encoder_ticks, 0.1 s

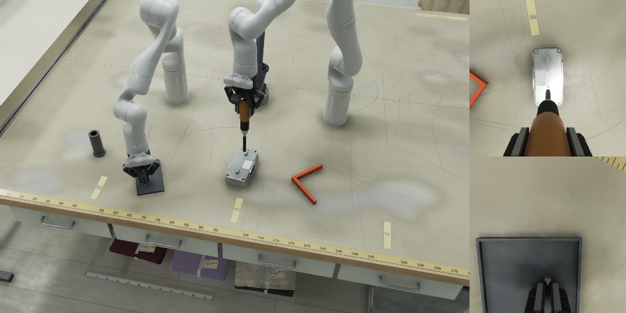R joints 17 45 23 99 -25 40 -137, 541 -308 30, 0 0 -100, 41 -91 0, 6. L joints 42 20 -2 86 1 73 -35, 392 25 282, 2 0 -100, -15 -99 -1, 36. Camera 1592 259 1328, -68 -15 -72, -21 98 -1
2245,2565,2310,3180,1763,2508,489,6,2523,2280,2029,3029,2063,2877,1652,36

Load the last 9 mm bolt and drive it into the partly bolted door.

2244,2570,2308,3182,1760,2501,492,8,2523,2279,2029,3027,2063,2879,1653,0
